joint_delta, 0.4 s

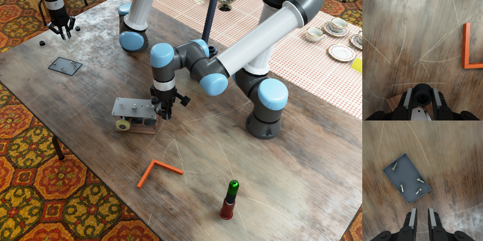R joints -41 -23 131 109 90 -116, 383 -517 951, 0 0 -100, -97 25 0, 16. L joints 20 -7 123 115 91 -55, 390 164 935, -1 3 -100, 96 27 0, 27. Camera 925 739 1859, -46 -43 -78, -68 73 0

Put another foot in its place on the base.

R500500500500500500501 L577598451551492577474
